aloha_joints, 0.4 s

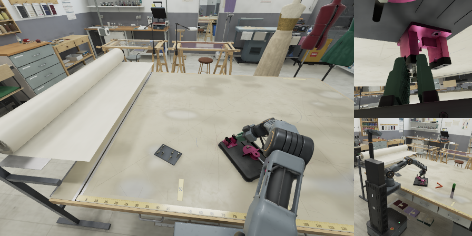R joints 25 57 67 42 60 -110, 641 -156 856, 30 50 -81, -87 49 -2, 13. Torso joints 465. Base. Camera 25 174 1502, 76 7 -64, 9 -100 0
[0.444, 0.998, 1.169, 0.732, 1.043, -1.911, 0.14, 0.465, 0.000, 0.000, 0.000]

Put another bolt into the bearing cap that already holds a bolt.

[0.443, 1.012, 1.163, 0.735, 1.037, -1.917, 0.08, 0.465, 0.000, 0.000, 0.000]
